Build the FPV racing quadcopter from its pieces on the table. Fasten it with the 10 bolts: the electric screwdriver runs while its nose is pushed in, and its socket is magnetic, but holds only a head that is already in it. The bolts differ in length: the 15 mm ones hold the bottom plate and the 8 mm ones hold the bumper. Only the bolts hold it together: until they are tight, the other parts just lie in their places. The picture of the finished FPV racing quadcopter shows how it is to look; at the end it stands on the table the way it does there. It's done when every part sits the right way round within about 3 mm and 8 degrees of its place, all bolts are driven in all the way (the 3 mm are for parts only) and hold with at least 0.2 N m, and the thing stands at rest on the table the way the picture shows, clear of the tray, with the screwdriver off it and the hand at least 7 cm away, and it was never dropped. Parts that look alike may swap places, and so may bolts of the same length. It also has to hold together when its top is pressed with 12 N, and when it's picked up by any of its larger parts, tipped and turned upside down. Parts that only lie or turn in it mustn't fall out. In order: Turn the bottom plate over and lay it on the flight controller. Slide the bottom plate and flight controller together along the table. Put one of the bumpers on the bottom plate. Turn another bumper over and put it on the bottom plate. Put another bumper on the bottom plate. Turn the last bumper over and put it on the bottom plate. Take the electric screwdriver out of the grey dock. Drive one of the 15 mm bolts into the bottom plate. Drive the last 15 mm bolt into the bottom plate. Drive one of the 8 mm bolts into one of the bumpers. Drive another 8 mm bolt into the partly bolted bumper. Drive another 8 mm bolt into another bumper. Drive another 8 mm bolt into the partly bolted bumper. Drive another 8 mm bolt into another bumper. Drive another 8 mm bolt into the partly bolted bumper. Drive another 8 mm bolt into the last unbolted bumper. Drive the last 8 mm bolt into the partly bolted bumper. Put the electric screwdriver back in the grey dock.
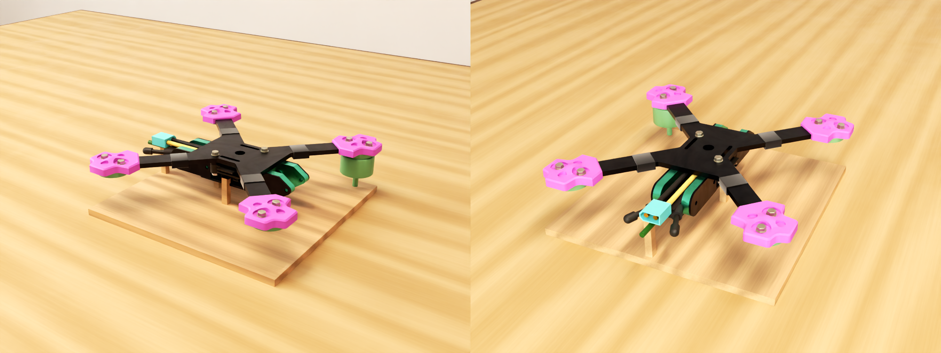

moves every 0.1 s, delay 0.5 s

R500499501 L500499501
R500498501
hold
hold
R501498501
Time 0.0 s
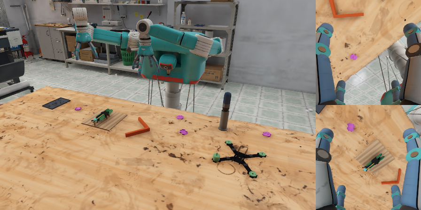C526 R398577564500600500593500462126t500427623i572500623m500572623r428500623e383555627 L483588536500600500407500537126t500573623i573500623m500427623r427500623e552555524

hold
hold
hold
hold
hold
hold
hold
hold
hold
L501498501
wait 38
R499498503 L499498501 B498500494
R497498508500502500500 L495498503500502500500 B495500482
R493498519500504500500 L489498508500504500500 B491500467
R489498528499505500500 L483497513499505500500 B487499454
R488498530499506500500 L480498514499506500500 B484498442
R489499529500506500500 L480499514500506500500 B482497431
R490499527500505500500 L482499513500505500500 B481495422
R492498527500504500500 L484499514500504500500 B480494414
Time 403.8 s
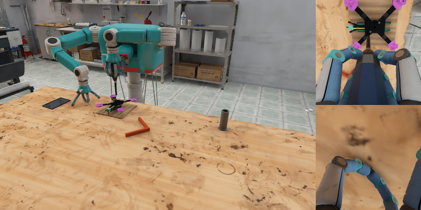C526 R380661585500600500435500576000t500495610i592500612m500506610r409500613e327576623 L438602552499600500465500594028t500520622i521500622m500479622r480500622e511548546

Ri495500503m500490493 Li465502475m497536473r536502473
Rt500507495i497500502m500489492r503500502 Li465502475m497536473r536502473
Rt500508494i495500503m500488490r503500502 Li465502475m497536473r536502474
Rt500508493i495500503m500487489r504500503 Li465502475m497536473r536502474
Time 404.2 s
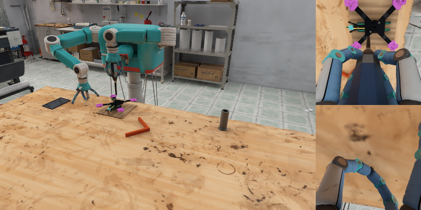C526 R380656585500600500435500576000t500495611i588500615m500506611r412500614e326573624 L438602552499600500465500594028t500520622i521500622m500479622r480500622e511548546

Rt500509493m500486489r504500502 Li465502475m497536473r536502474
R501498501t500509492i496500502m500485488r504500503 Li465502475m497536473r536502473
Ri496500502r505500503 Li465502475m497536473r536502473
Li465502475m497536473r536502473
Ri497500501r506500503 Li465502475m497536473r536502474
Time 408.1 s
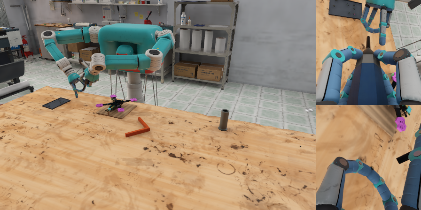C526 R380639579557574465447500415000t500496611i590500614m500505611r411500614e310570651 L399613555450567555486431571028t500520622i521500622m500479622r480500622e494580549

Li465502475m497536473r536502474
Li465502475m497536473r536502474
Li465502475m497536473r536502473
Li465502475m497536473r536502473
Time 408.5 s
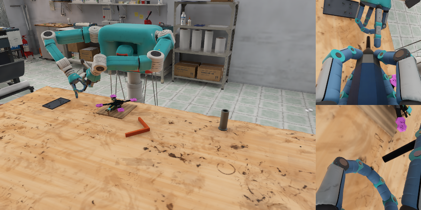C526 R380639579557574465447500415000t500496611i591500613m500505611r411500614e310570651 L400614557450567555485431571028t500520622i521500622m500479622r480500622e495581549

Li465502475m497536473r536502473
Li465502475m497536473r536502474
Li465502475m497536473r536502474
Li465502475m497536473r536502473
Li465502475m497536473r536502473
Li465502475m497536473r536502473
Li465502475m497536473r536502473
Li465502475m497536473r536502473
Li465502475m497536473r536502473
Li465502475m497536473r536502473
Li465502475m497536473r536502473
Li465502475m497536473r536502473
Li465502475m497536473r536502473
Li465502475m497536473r536502473
R503497498 Li465502475m497536473r536502473
R506496495 Li465502475m497536473r536502473
R508495494 Li465502475m497536473r536502473
R507495495 Li465502475m497536473r536502473
R505496497 Li465502475m497536473r536502473
R503496499 Li465502475m497536473r536502473
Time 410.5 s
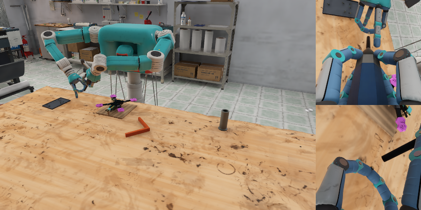C526 R380639579557574465447500415000t500496611i591500613m500505611r410500614e310570651 L400614558450567555485431571028t500520622i521500622m500479622r480500622e496581549

R502496499 Li465502475m497536473r536502473
Li465502475m497536473r536502474
Li465502475m497536473r536502474
Lt499474484i465502475m497536473r536502473
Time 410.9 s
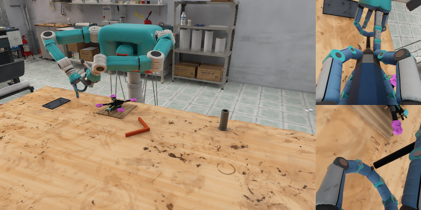C526 R383638576557574465447500415000t500496611i591500613m500505611r410500614e311570648 L400614558450567555485431571028t500520622i521500622m500479622r480500622e496581549

Lt499474484i465502475m497536473r536502473
Li465502475m497536473r536502473
Li465502475m497536473r536502474
Li465502475m497536473r536502474
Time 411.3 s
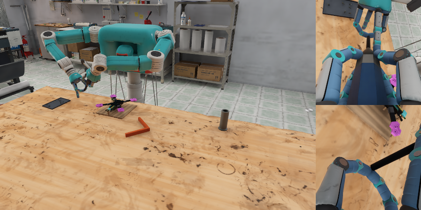C526 R383637576557574465447500415000t500496611i591500613m500505611r410500614e311569647 L400614558450567555486431571028t500520622i521500622m500479622r480500622e496581549

Li465502475m497536473r536502474
Li465502475m497536473r536502473
Li465502475m497536473r536502473
Li465502475m497536473r536502474
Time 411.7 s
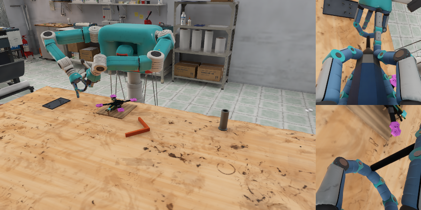C526 R384637576557574465447500415000t500496611i591500613m500505611r410500614e311569647 L400614558450567555486431571028t500520622i521500622m500479622r480500622e496581549

Li465502475m497536473r536502474
Rm500494496 Li465502475m497536473r536502474
Li465502475m497536473r536502473
Rr498500498 Li465502475m497536473r536502473
Ri502500498 L501498502i465502475m497536473r536502474
Rr497500498 L500499502i465502475m497536473r536502474
L500499502502497497500i465502475m497536473r536502474
L500499502511485486500i465502475m497536473r536502473
L501498502520472476500i465502475m497536473r536502473
Ri504500497m500495496 L501498502524466471500i465502475m497536473r536502474
R501498500 L501498502526464470500i465502475m497536473r536502474
L500498501526464469500i465502475m497536473r536502474
L500497501526464469500i465502475m497536473r536502474
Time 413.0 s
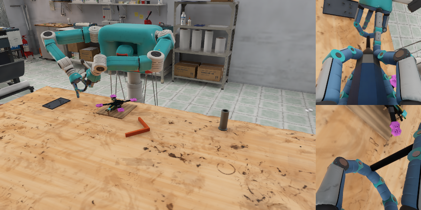C526 R383637576557574465447500415000t500496611i589500614m500505611r410500614e311569647 L400614558450567555483430570028t500520622i521500622m500479622r480500622e496581549

L500498502525464470500i465502475m497536473r536502474
Rt500504497 L500498502525465471500i465502475m497536473r536502474
L501498501525466471500i465502475m497536473r536502474
L500498501520472476500i465502475m497536473r536502474
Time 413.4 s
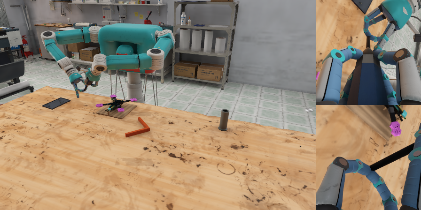C526 R384637576557574465447500415000t500496611i592500613m500504610r409500613e312570647 L400614558450567555427433516028t500520622i521500622m500479622r480500622e496576548

L500498502502497497500i465502475m497536473r536502474
Rm500496497 L501498502487519515500i465502475m497536473r536502474
L501499502488518514500i465502475m497536473r536502474
L500498501495507505500i465502475m497536473r536502474
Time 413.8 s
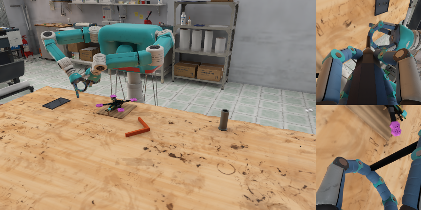C526 R384637576557574465447500415000t500496611i593500612m500504610r409500613e312570647 L399614558451568554414469460028t500520622i521500622m500480622r480500622e496572547

Rm500497498 L500498502i465502475m497536473r536502474
Li465502475m497536473r536502474
Li465502475m497536473r536502474
Li465502475m497536473r536502474
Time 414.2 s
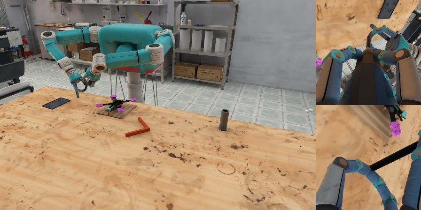C526 R384637576557574465447500415000t500496611i593500612m500504610r409500613e312570647 L400614558451568555415476454028t500520622i521500622m500480622r480500622e496572547

Li465502475m497536473r536502474
Li465502475m497536473r536502474
Li465502475m497536473r536502474
Li465502475m497536473r536502474
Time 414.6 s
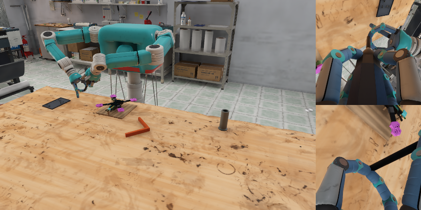C526 R384637576557574464447500415000t500496611i593500612m500504610r409500613e312569647 L399614558451568554414473456028t500520622i521500622m500480622r480500622e496572547

Rt500504496 Li465502475m497536473r536502474
Rt500503498m500498499 Li465502475m497536473r536502474
Rt500501499m500499499r499500500 Li465502475m497536473r536502474
Rt500499500m500501500 Li465502475m497536473r536502474
Rt500497500m500503500 Li465502475m497536473r536502474
Rt500496500m500504500r500500501 Li465502475m497536473r536502474
Rt500495500m500505500r499500500 Li465502475m497536473r536502474
Rt500495499i502500498m500507500r498500498 Li465502475m497536473r536502474
Rm500506501r497500497 Li465502475m497536473r536502474
Rt500499500i503500497m500503501r496500497 Li465502475m497536473r536502474
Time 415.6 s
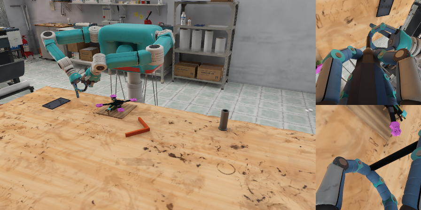C526 R384637576557574464447500415000t500495611i593500612m500504611r409500613e312569647 L399614558451568554414473456028t500520622i521500622m500480622r480500622e496572547

L501497500i465502475m497536473r536502474
R500500502r498500498 Li465502475m497536473r536502474
Li465502475m497536473r536502474
R499501503 Li465502475m497536473r536502474
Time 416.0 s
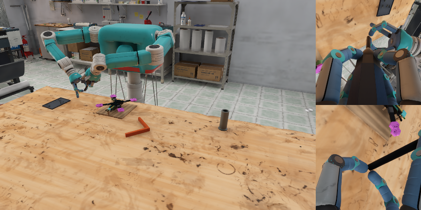C526 R384637575557574464447500415009t500488611i593500612m500511610r407500611e312569647 L399614558451568555414474456028t500520622i521500622m500479622r480500622e495572547

R497503505 Li465502475m497536473r536502474
R496504506 Li465502475m497536473r536502474
R496504506 Li465502475m497536473r536502474
R497502505 Li465502475m497536473r536502474
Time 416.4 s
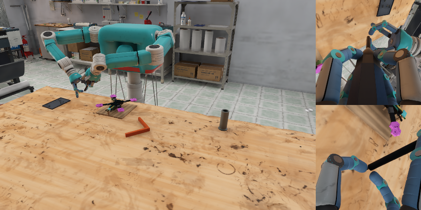C526 R384637576557574465447500415010t500489611i593500612m500512611r405500609e312570647 L400614558451568555414474456028t500520622i521500622m500479622r480500622e495572547

R499500503 Li465502475m497536473r536502474
Li465502475m497536473r536502474
Li465502475m497536473r536502474
Li465502475m497536473r536502474
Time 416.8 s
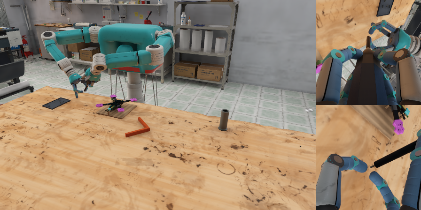C526 R382639577557574464447500415010t500489611i593500612m500512611r404500608e311570649 L400614558451568555414474456028t500520622i521500622m500479622r480500622e495572547

Li465502475m497536473r536502474
Li465502475m497536473r536502474
Li465502475m497536473r536502474
Li465502475m497536473r536502474
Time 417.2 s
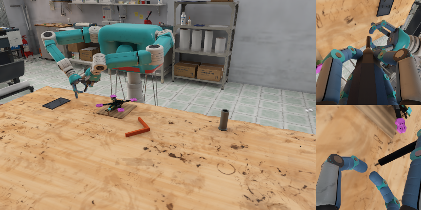C526 R382640578557574465447500415010t500489611i593500612m500512611r404500608e311570650 L400614558451568555414474456028t500520622i521500622m500479622r480500622e495572547

Li465502475m497536473r536502474
Li465502475m497536473r536502474
Li465502475m497536473r536502474
Li465502475m497536473r536502474
Li465502475m497536473r536502474
Li465502475m497536473r536502474
Li465502475m497536473r536502474
Li465502475m497536473r536502474
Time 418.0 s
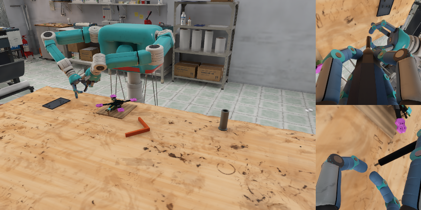C526 R382640578557574465447500415010t500489611i593500612m500512611r404500608e311570650 L400614558451568555414474456028t500520622i521500622m500479622r480500622e495572547

Li465502475m497536473r536502474
Li465502475m497536473r536502474
Li465502475m497536473r536502474
Li465502475m497536473r536502474
Li465502475m497536473r536502474
Li465502475m497536473r536502474
Li465502475m497536473r536502474
Li465502474m497536473r536502474
Li465502474m497536473r536502474
Li465502475m497536473r536502474
Li465502475m497536473r536502474
Li465502475m497536473r536502474
Li465502474m497536473r536502474
Li465502474m497536473r536502474
Li465502474m497536473r536502474
Li465502475m497536473r536502474
Li465502475m497536473r536502474
L500496497i465502474m497536473r536502474
R500499501 L500494493i465502474m497536473r536502474
R497501503502502500500t500503498i502500498m500496498r501500502 L503491487497502500500i465502474m497536473r536502474
R493503505504505500500i501500499r503500503 L508489482493504500500i465502475m497536473r536502474
R487504507510510500500i499500500r504500503 L518486481487508499500i465502475m497536473r536502474e507479497
R482503507515516500500t500499501i505500495m500501501r499500499 L527485483483511498500i465502474m497536473r536502474
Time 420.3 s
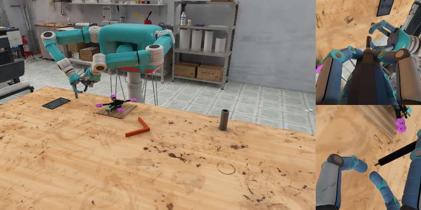C526 R382640578557574465447500415010t500489611i593500612m500512611r404500608e311570650 L400614558451568555414474456028t500520622i521500622m500479622r480500622e495572547

R479501506519522500500 L532484486481514498500i465502474m497536473r536502474
R477499506521526501500e500483498 L534486487480515497500i465502474m497536473r536502474
R476497505521527502500i506500495 L534487486480515496500i465502475m497536473r536502474e518476499
R477496506520528502500i503500497 L534489486481516494500i465502475m497536473r536502474
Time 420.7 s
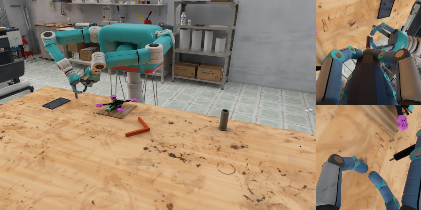C526 R380641579556575465444503417005t500491610i592500612m500509610r405500609e310570651 L401612553453571553413472460028t500520622i521500622m500479622r480500622e495570547

R477496505518529503500i503500497 L533489487482517494500i465502474m497536473r536502474
R477498506517530504500i502500498 L532493488483517493500i465502474m497536473r536502474
R477499505516531504500i503500497 L532496488484517492500i465502474m497536473r536502474
R477500505515531504500 L532500490485518492500i465502475m497536473r536502474
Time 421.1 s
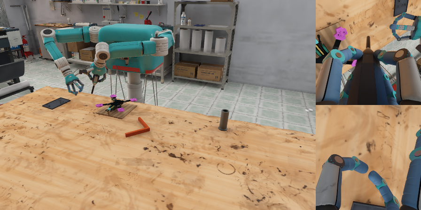C526 R371642581546584470422522441006t500490611i593500612m500510611r404500609e310565651 L414607545464585539407467486028t500520622i521500622m500479622r480500622e502559545

R477500505513531505500e503491494 L529506492486517492500i465502475m497536473r536502474
R478501505512531506500 L526512492488515492500i465502474m497536473r536502474
R477504505511532507500 L519515494492510494500i465502474m497536473r536502474
R476509506510532508500 L512516496495506495500i465502474m497536473r536502474
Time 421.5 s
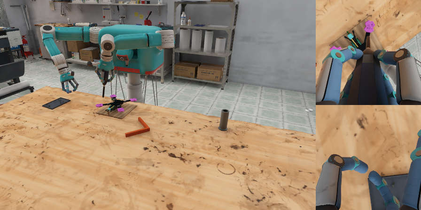C526 R360642584531593478405529486007t500490611i594500611m500510611r404500608e310560651 L428604539480596521404476517028t500520622i521500622m500479622r480500622e509551546

R478512505508530508500 L506509498i465502475m497536473r536502474
R481516504506527507500 L502504500499501499500i465502475m497536473r536502474
R486517504504520506500 L501500501i465502474m497536473r536502474
R492515502502512504500 Li465502474m497536473r536502474
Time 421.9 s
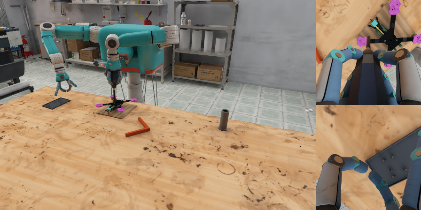C526 R350642586516598487409520536007t500490611i594500611m500510611r404500608e311556649 L441607534495600504410494544028t500520622i521500622m500480622r480500622e515547546

R497509501 Li465502474m497536473r536502474
L500497501i465502475m497536473r536502474
R500499501500500500500 Li465502475m497536473r536502474
Li465502474m497536473r536502474
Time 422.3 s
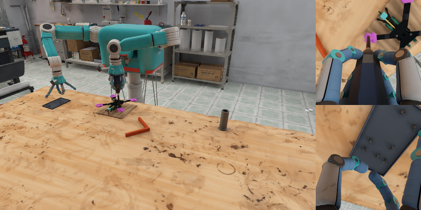C526 R340648588501600496432504574007t500490611i594500611m500510611r404500608e312558646 L445613533500600499413500549028t500520622i521500622m500480622r480500622e515549546

Li465502474m497536473r536502474
Li465502474m497536473r536502474
Li465502475m497536473r536502474
Li465502475m497536473r536502474
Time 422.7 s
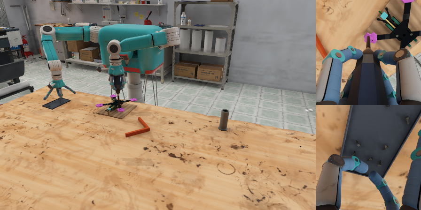C526 R337653588497600498441500580007t500490611i594500611m500510611r404500608e313560644 L445613533500600499413500549028t500520622i521500622m500480622r480500622e515549546

Li465502474m497536473r536502474
Li465502474m497536473r536502474
Li465502474m497536473r536502474
Li465502474m497536472r536502473
Li465502475m497536473r536502474
Li465502475m497536473r536502474
Li465502474m497536473r536502474
Li465502474m497536473r536502474
Li465502474m497536473r536502474
Li465502474m497536472r536502473
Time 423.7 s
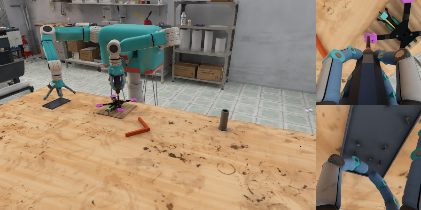C526 R337653588497600498441500581007t500490611i594500611m500510611r404500608e313560644 L445613533500600499413500549028t500520622i521500622m500480622r480500622e515549546

Li465502474m497536472r536502473
Li465502475m497536473r536502474
Li465502474m497536473r536502474
Li465502474m497536473r536502474
Li465502474m497536473r536502474
Li465502475m497536473r536502474
Li465502475m497536473r536502474
Li465502474m497536472r536502473
Li465502474m497536473r536502474
Li465502474m497536473r536502474
Li465502474m497536473r536502474
Li465502475m497536473r536502474
Li465502475m497536473r536502474
Li465502474m497536472r536502473
Li465502474m497536473r536502474
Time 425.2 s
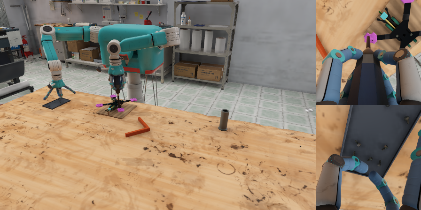C526 R337653588497600498441500581007t500490611i594500611m500510611r404500608e313560644 L445613533500600499413500549028t500520622i521500622m500480622r480500622e515549546

Li465502474m497536473r536502474
Li465502474m497536473r536502474
Li465502474m497536472r536502473
Li465502474m497536472r536502473
Li465502475m497536473r536502474
Li465502474m497536473r536502474
Li465502474m497536473r536502474
Li465502474m497536473r536502474
L502498500i465502474m497536472r536502473
Li465502475m497536473r536502474
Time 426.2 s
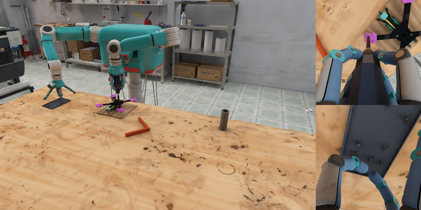C526 R337653588497600498441500581007t500490611i594500611m500510611r404500608e313560644 L445613533500600499413500549027t500520622i521500622m500480622r480500622e515549546

Li465502475m497536473r536502474
L501497501i465502474m497536473r536502474
Li465502474m497536473r536502474
Li465502474m497536472r536502473
Li465502474m497536472r536502473
Li465502475m497536473r536502474
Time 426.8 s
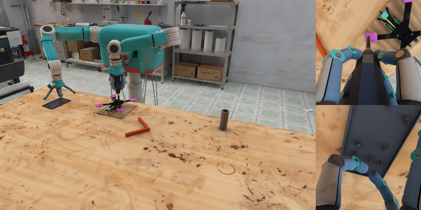C526 R337653588497600498441500581007t500490611i594500611m500510611r404500608e313560644 L445613532500600499413500549027t500520622i521500622m500480622r480500622e516549546

Li465502474m497536473r536502474
Li465502474m497536473r536502474
Li465502474m497536473r536502474
Li465502474m497536472r536502473
Li465502474m497536472r536502473
Li465502475m497536473r536502474
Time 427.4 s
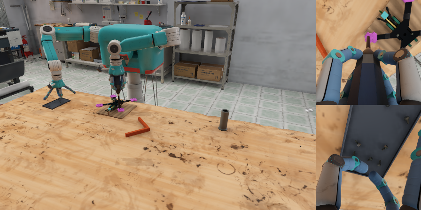C526 R337653588497600498441500581007t500490611i594500611m500510611r404500608e313560644 L445613532500600499413500549027t500520622i521500622m500480622r480500622e516549546

Li465502474m497536473r536502474
Li465502474m497536473r536502474
Li465502474m497536473r536502474
Li465502475m497536473r536502474
Li465502475m497536473r536502474
Li465502474m497536472r536502473
Li465502474m497536473r536502474
R501500501 L501499501i465502474m497536473r536502474
R501503501500499500500 L502503501i465502474m497536473r536502474
R500507501500498500500 L502505501i465502475m497536473r536502474
R499510501500497500500 Li465502475m497536473r536502474
R499512501500497500500 Li465502474m497536472r536502473
R500510501500498500500 Li465502474m497536473r536502474
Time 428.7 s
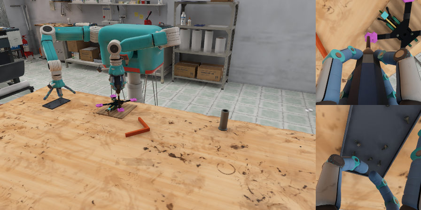C526 R337653588497600498441500581007t500490611i594500611m500510611r404500608e313560644 L445613532500600499413500549027t500520622i521500622m500480622r480500622e516549546

R500507501 Li465502474m497536473r536502474
R500504500 Li465502474m497536473r536502474
R500502500 Li465502475m497536473r536502474
Li465502474m497536472r536502473
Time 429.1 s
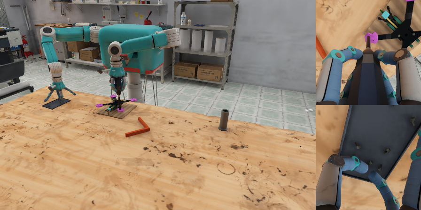C526 R337657588497600498438500579007t500490611i594500611m500510611r404500608e313562644 L446615532500600499413500549027t500520622i521500622m500480622r480500622e516550546

Li465502474m497536472r536502473
Li465502474m497536473r536502474
Li465502474m497536473r536502474
Li465502474m497536473r536502474
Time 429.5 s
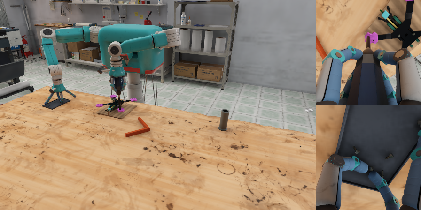C526 R337660588497600498437500578007t500490611i594500611m500510611r404500608e313565642 L446615532500600499413500549027t500520622i521500622m500480622r480500622e516550546

Rt500500501 Li465502475m497536473r536502474
R500500501m500500501 L500499501500500499500i465502475m497536473r536502474
Rt500504501i502500498m500496501 L499501501i465502474m497536473r536502474
Rt500505500 L499502501i465502474m497536473r536502474
Rm500495500 L500502501i465502474m497536473r536502474
Ri503500497 L501503501i465502475m497536473r536502474
Rt500501499i502500498m500497498r502500502 L501505501i465502475m497536473r536502474
